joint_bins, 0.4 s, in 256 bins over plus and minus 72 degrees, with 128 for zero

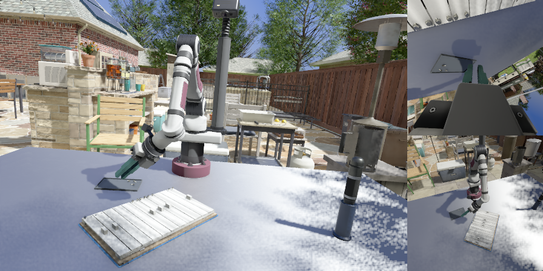R joints 7 40 118 -79 62 -5, 300 -207 81, -19 -69 -70, 63 -63 45, 11. Camera 1064 57 396, -98 -1 -21, -3 100 7

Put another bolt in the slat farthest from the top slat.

122 131 142 111 131 127 35
